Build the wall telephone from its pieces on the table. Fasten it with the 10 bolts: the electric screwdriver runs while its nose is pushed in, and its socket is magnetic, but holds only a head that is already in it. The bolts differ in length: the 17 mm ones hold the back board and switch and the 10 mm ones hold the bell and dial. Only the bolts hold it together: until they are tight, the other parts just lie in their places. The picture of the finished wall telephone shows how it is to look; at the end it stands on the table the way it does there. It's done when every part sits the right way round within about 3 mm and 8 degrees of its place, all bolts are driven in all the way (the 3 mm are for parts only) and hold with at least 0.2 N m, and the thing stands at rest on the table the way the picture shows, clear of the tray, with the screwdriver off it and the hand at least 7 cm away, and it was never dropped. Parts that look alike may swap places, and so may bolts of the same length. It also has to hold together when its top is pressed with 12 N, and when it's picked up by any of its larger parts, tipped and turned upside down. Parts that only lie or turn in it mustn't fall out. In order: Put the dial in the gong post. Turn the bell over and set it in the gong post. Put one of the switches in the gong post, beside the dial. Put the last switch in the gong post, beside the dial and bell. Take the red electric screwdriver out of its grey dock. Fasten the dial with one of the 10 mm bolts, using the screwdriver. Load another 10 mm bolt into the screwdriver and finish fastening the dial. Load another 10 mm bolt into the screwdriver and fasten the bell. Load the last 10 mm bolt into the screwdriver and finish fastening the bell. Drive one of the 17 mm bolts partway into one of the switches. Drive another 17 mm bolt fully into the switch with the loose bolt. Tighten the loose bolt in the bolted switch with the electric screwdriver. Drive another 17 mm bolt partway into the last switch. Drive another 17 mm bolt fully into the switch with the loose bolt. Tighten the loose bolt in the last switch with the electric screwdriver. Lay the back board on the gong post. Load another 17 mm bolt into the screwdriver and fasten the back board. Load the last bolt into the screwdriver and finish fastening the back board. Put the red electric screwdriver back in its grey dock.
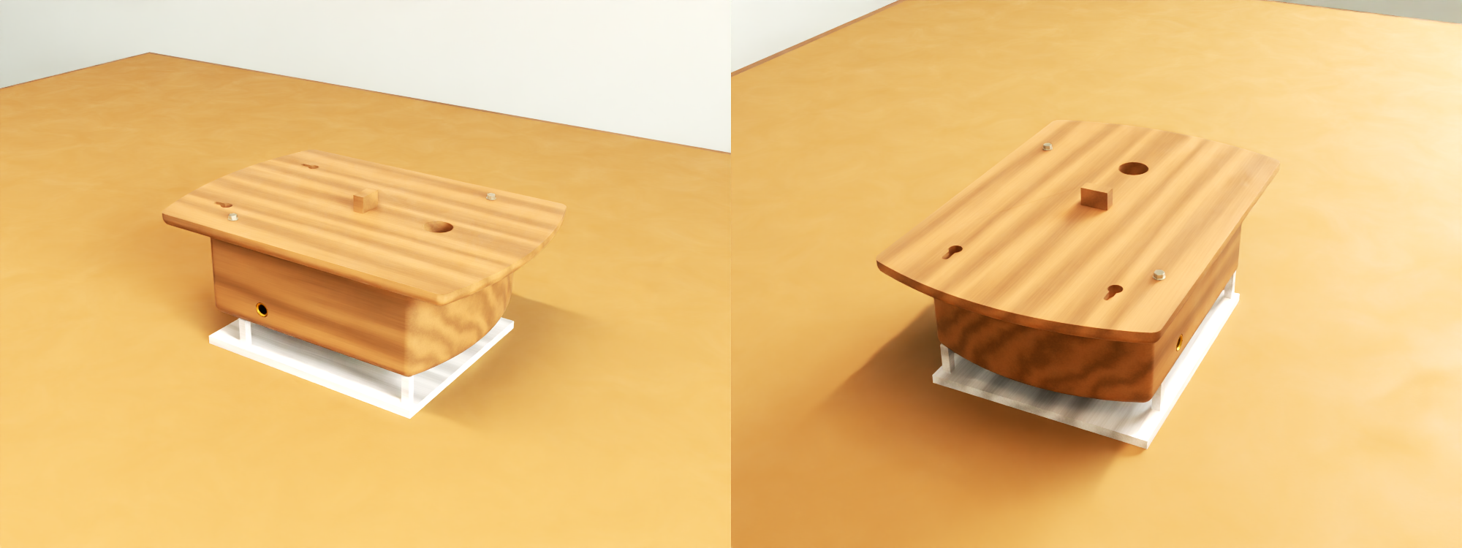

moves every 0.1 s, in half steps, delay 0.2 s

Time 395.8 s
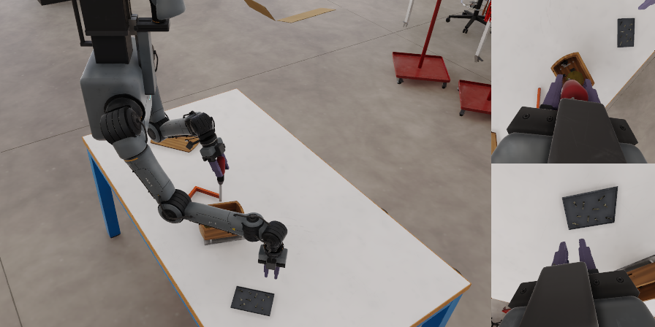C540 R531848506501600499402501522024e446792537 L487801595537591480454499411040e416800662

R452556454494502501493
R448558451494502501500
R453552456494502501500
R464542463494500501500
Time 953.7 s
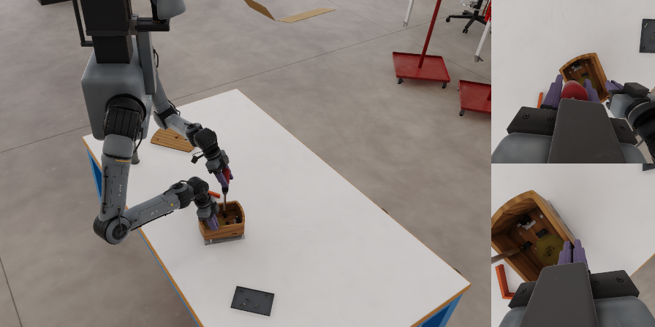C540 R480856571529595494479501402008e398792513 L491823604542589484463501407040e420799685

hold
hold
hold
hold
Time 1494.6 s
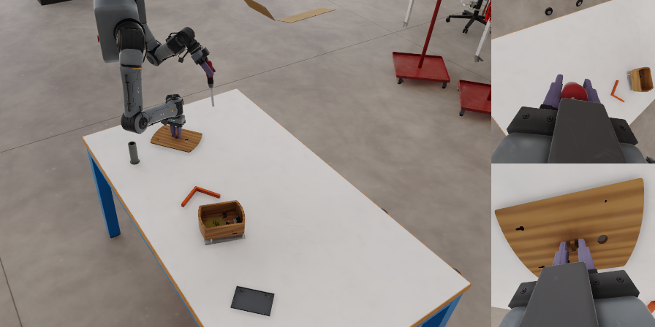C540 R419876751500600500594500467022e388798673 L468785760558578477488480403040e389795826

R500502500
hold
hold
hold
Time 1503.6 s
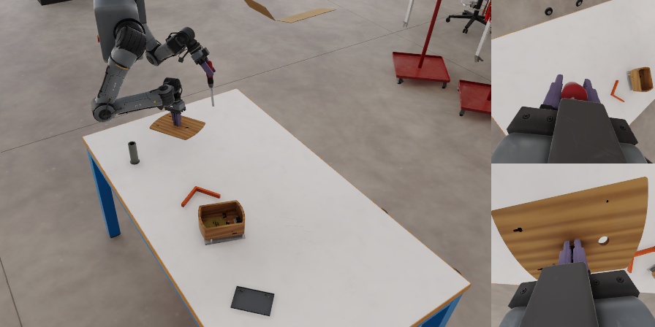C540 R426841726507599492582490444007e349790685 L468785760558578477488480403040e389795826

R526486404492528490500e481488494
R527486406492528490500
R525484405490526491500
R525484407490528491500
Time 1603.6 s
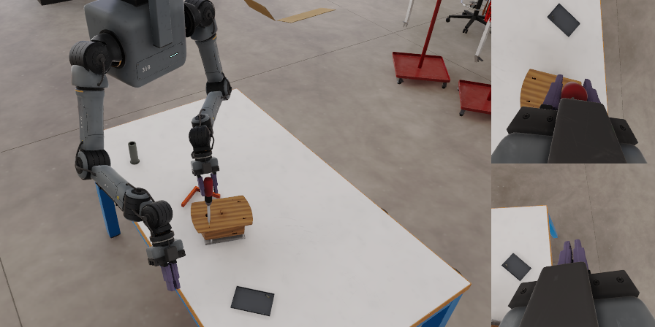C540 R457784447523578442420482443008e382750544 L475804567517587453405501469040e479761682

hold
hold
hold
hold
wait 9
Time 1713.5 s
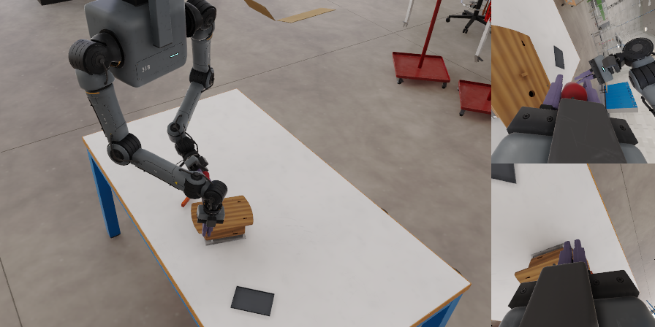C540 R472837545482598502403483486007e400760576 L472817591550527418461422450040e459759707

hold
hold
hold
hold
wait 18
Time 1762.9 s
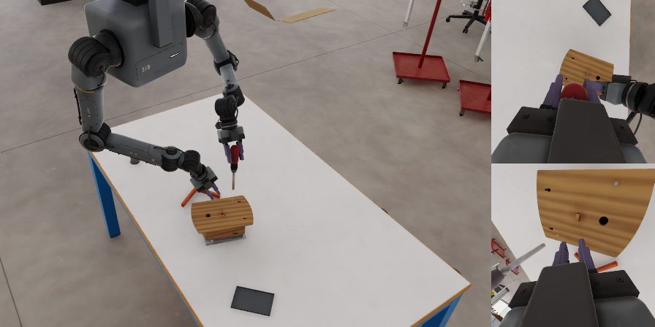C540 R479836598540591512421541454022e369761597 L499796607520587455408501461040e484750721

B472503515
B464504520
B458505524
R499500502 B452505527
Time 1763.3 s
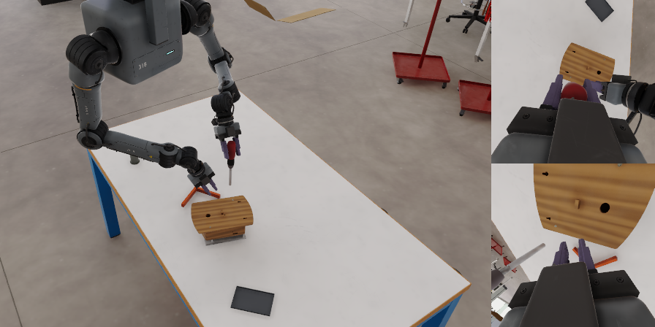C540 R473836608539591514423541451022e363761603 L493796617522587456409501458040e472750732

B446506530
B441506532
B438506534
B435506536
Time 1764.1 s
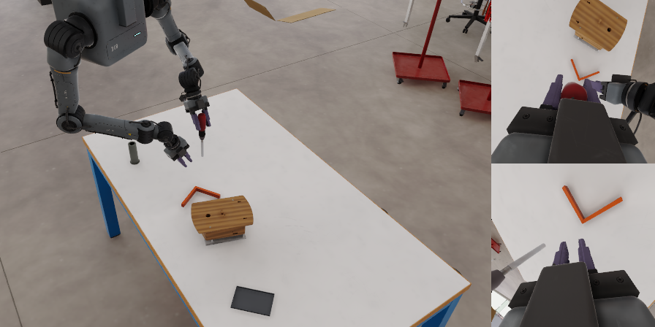C540 R440836656536591521434541437022e332761629 L458796669530587461420501440040e412750778

B434506537
B436506536
B440506534
B444506531
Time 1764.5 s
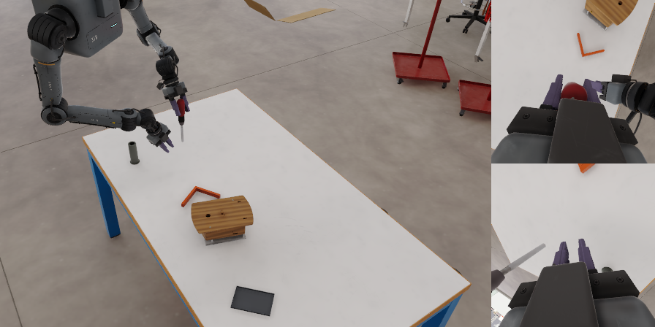C540 R416836680533591525442541430022e313761641 L432796695535587465427501431040e375750798

B449505528
B455505525
B462504522
B469504518
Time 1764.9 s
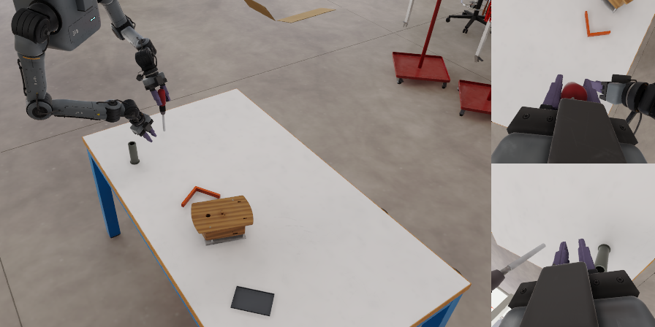C540 R395836697530591528449541424022e297761648 L410796714538587468434501425040e345750810

B476503513
B483502509
B491501505
hold
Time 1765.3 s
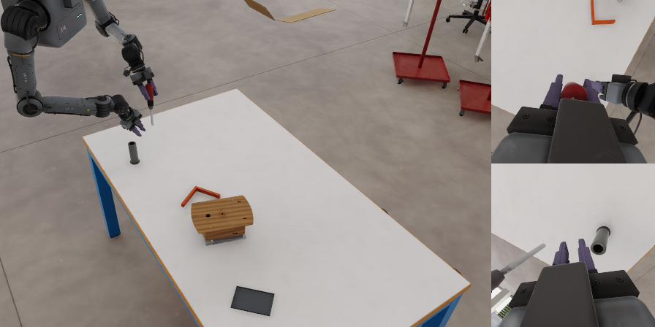C540 R383836706529591530453541422022e289761651 L397796723539587470438501422040e329750815

hold
hold
hold
hold
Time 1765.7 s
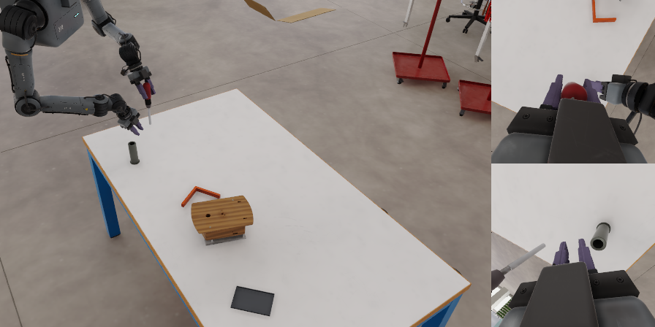C540 R383836706529591530453541422022e288761651 L396796724540587471438501421040e329750815

hold
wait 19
R499500499 L499498499
R490500493 L492498489500504500500
R479502484 L480500477500508500500
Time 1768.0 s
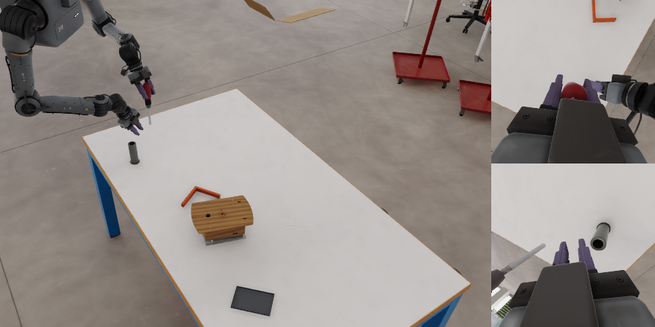C540 R382836706529591530453541422022e288761651 L396796724540587471438501421040e329750815

R462502473 L466502460500514500500
R447502465 L457504447500520500500
R434500455 L444504434500524500500
R426496450 L439504429500526500500
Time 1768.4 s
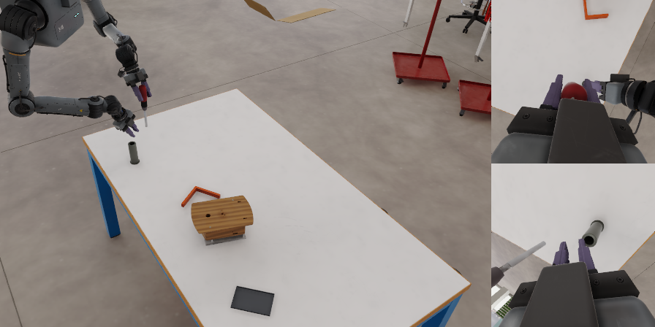C540 R374837701529591530453541422022e280759647 L389797715536587467431502428040e331751814

R424498445 L443510436499526501500
R426502447 L451518447497522500500
R433504454 L465524464500514500500
R444504463 L480524480500508500500
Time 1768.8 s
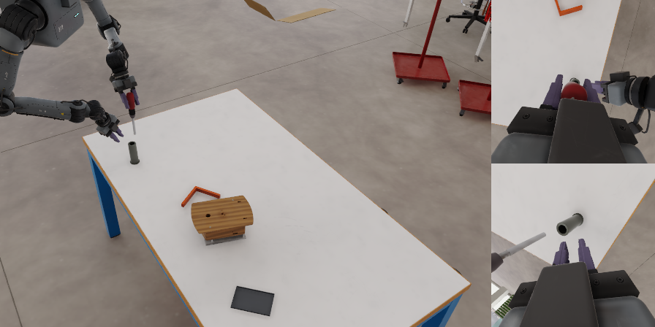C540 R357836689529591530453541422022e265752639 L377800701530587460418501442040e337752810

R459502473 L490518490
R475500483e485484479 L497512500
R490500493
L501500501
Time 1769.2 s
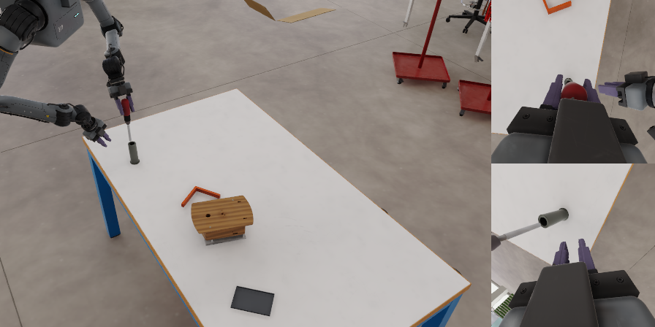C540 R348837683529591530453541422022e257747633 L374804699528587459416501445040e340752809

hold
hold
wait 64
L501504499
L501512499
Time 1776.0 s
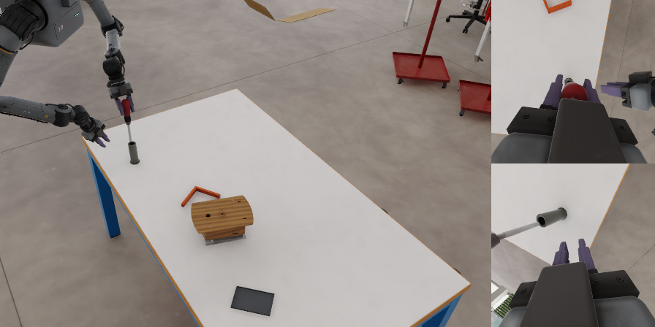C540 R348837682529591530453541422022e257747633 L374805699528587459416501445040e340752809

L500526500501500499500
L499538501500500497500
L500550500
L501560501
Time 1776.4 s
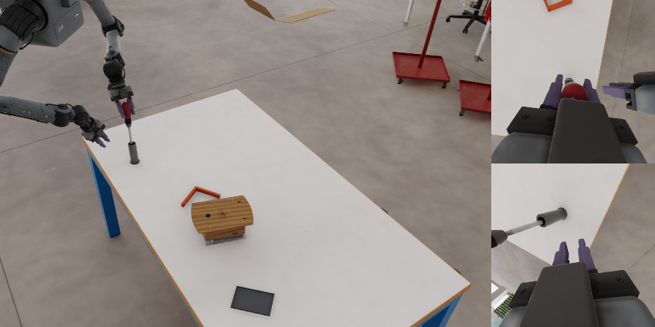C540 R348837682529591530453541422022e257747633 L374810698529587459416502445040e341752809

L500564500
L499564499
L499558501e506508486
L500548503
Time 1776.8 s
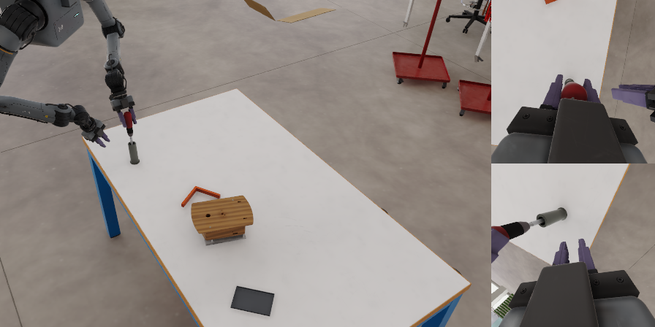C540 R348837682529591530453541422022e257747633 L374825698529586459416502445040e341753806

L500534503
L499524501
L500514500
L501508501
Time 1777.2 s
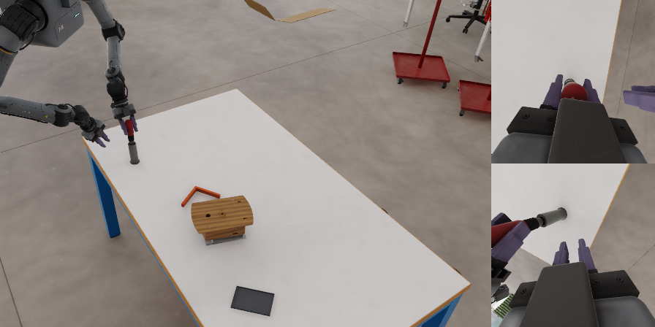C540 R348837682529591530453541422022e257747633 L374834699529586459416502445040e342754804

hold
hold
hold
hold
hold
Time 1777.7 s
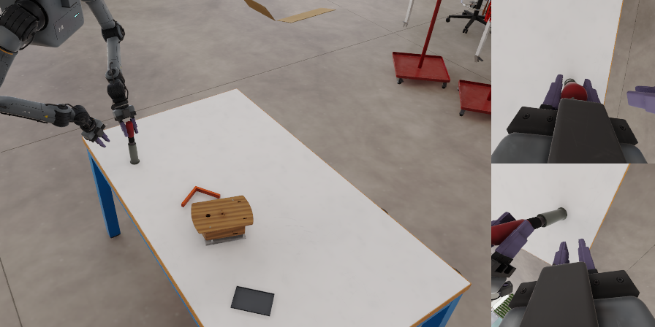C540 R348837682529591530453541422022e257747633 L374835699529586459416502445040e342755804

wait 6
L500502500
L499504499
L499504499
L500504500500500500522
hold
hold
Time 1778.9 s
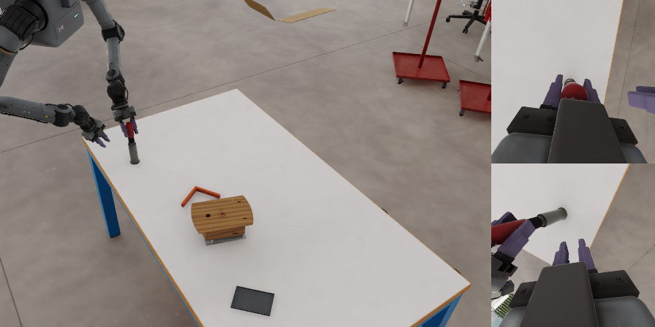C540 R348837682529591530453541422022e257747633 L374836699529586459416502445040e342755803

hold
hold
hold
L500498500
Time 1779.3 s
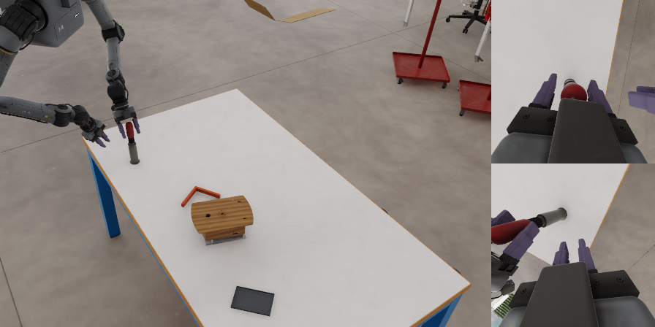C540 R348837682529591530453541422022e257747633 L374836699529586459416502445062e342755803

L500490500
L499478501
L497462503
L499450504
L500440503
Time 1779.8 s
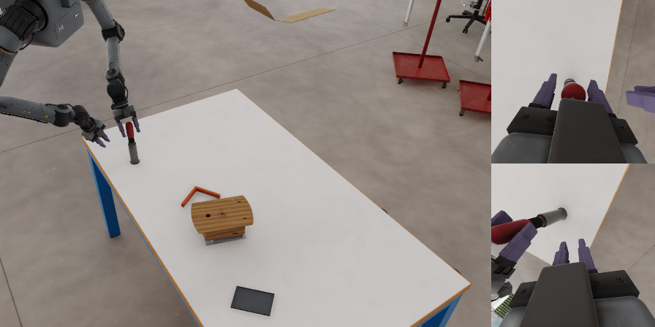C540 R348837682529591530453541422022e257747633 L374832699529586459416502445062e342754805

L500436503
L499442504
L499452504
L499466501
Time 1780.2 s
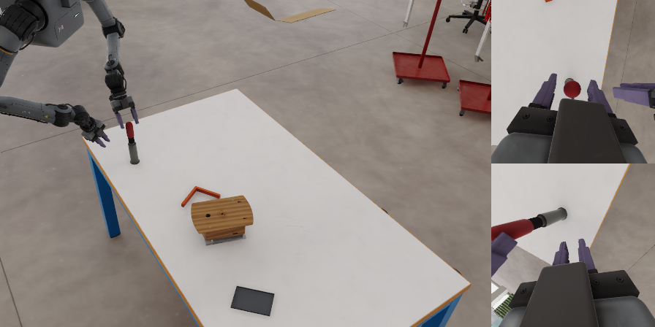C540 R348837682529591530453541422022e257747633 L374819700529586459416502445062e342752809

L500480500
L501492499e508496500
hold
hold
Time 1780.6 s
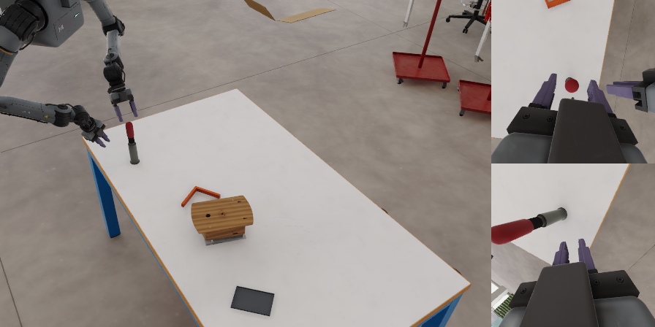C540 R348837682529591530453541422022e257747633 L374812700529586459416502445062e342751810

hold
hold
hold
hold
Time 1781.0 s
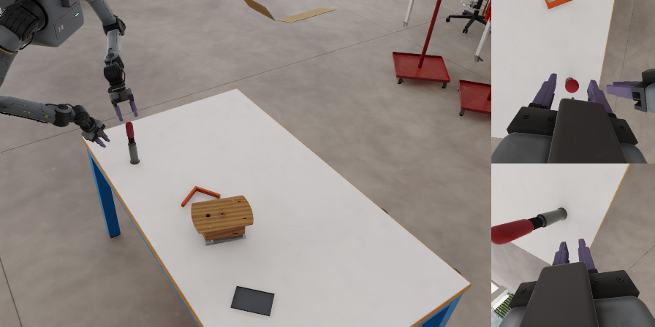C540 R348837682529591530453541422022e257747633 L374813700529586459416502445062e342751810

hold
hold
hold
hold
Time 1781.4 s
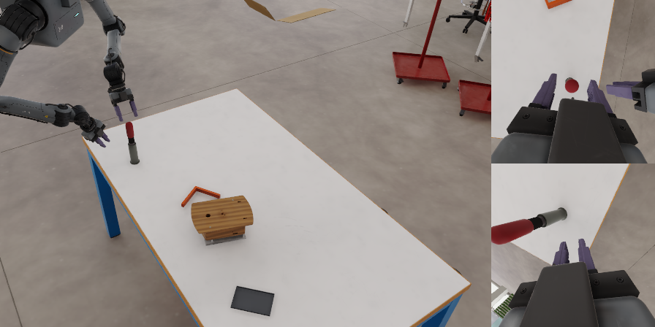C540 R348837682529591530453541422022e257747633 L374812700529586459416502445062e342751810

hold
hold
hold
hold
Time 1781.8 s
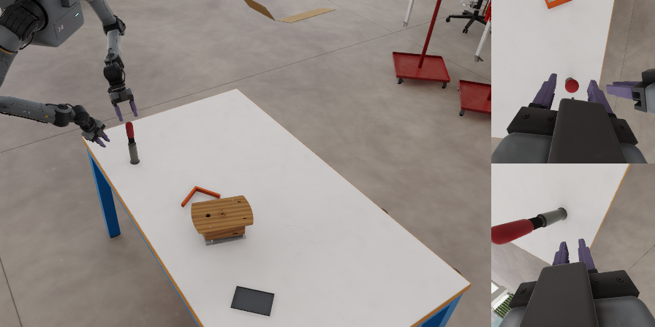C540 R348837682529591530453541422022e257747633 L374812700529586459416502445062e342751810

done
